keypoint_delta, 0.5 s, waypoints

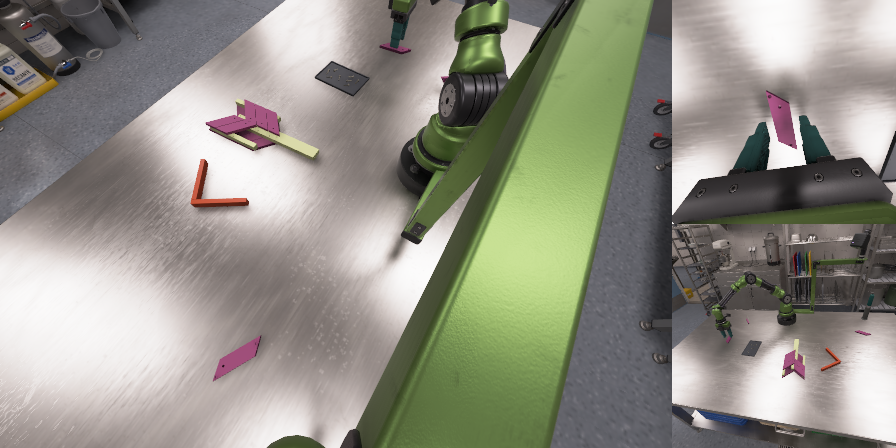R 205 487 884, 0 100 -1, -46 -1 -89, 42. Camera 1282, 0 92 40, 100 0 0

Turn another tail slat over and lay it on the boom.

R500505500501499502501501502
